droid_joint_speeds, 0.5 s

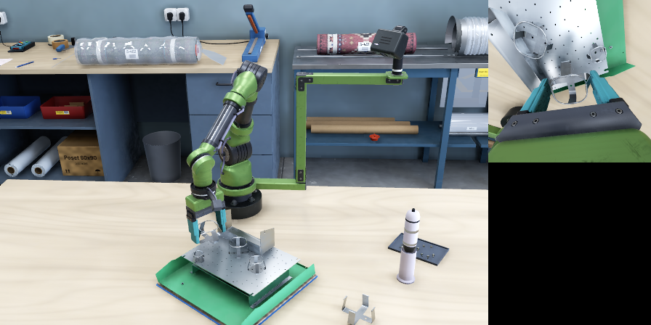R joints -45 23 -60 116 7 66 91, 350 -30 121, -2 2 -100, 68 -73 -3, 76. Camera 1553 246 907, -90 -13 -42, -12 99 -4

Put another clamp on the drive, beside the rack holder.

[0.08, 0.16, 0.02, -0.01, 0.17, -0.08, 0.14, 0.30]
